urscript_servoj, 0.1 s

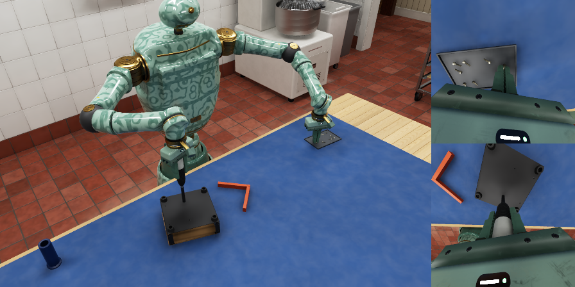R joints 89 53 -77 97 125 -118 -111, 511 -295 212, 0 0 -100, 26 -97 1, 30. L joints 80 57 -99 75 107 -75 -166, 508 429 15, 0 0 -100, -44 -90 0, 2. Torso joints 301. Base. Camera 1365 -722 1008, -67 46 -59, 59 81 -5
servoj([1.5608, 0.9178, -1.3499, 1.7017, 2.1742, -2.0621, -1.9423]) # right
rq_move(186) # right
servoj([1.3963, 0.9950, -1.7310, 1.3058, 1.8663, -1.3024, -2.8910]) # left
rq_move(251) # left
set_torso([0.301])
set_base([0.000, 0.000, 0.0000])

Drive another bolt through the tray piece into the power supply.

servoj([1.5521, 0.9147, -1.3522, 1.6926, 2.1709, -2.0589, -1.9506]) # right
rq_move(255) # right
servoj([1.3968, 0.9933, -1.7311, 1.3039, 1.8670, -1.3035, -2.8909]) # left
rq_move(255) # left
set_base([0.000, 0.000, 0.0001])
